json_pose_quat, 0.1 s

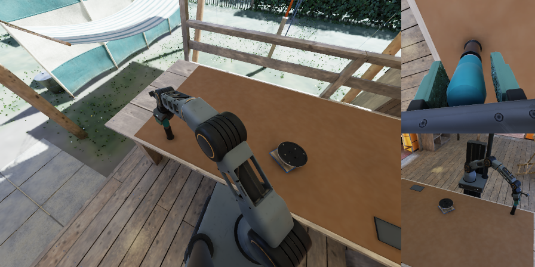R 351 577 182, 5 34 -94, 98 -18 -1, 54. Base. Head 25 56. Camera 5 197 736, 51 24 -83, 42 -91 0
{"arm": {"position": [0.351, 0.577, 0.182], "rotation": [0.117, -0.756, -0.631, -0.129], "gripper": 0.054}, "base": [0.000, 0.000, 0.000], "head": [0.437, 0.977]}

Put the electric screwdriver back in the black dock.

{"arm": {"rotation": [0.117, -0.756, -0.631, -0.130], "gripper": 0.076}, "base": [0.000, 0.000, 0.001]}
